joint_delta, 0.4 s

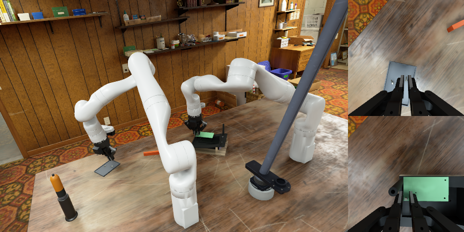R joints 84 61 68 89 -47 62 -57, 456 23 81, 18 -16 -97, -73 -69 -2, 13. L joints 6 56 63 99 -69 71 -49, 528 512 64, 16 -19 -97, -76 -65 0, 8. Camera -446 567 708, 82 -37 -44, -45 -89 -9

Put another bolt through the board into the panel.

R503486509493515516495499 L552529522482534472448501
